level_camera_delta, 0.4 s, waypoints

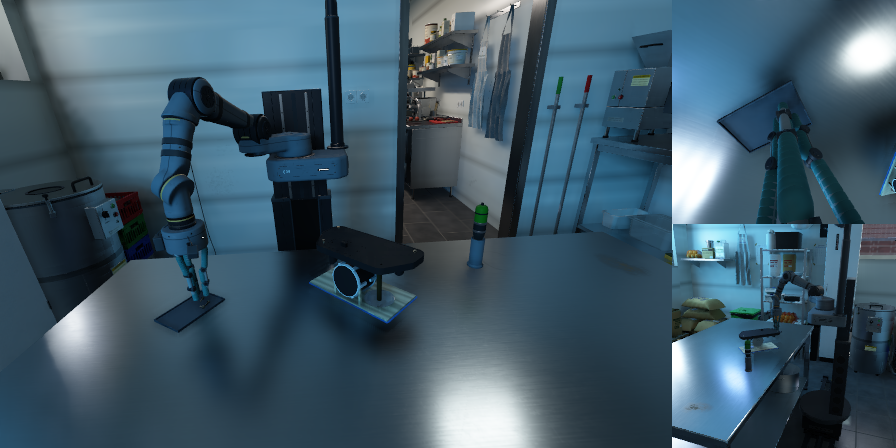R -397 481 745, 0 100 1, 25 -1 97, 17. Base. Camera 512, -2 37 93, 100 5 0

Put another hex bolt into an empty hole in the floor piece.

R500518500500500500500
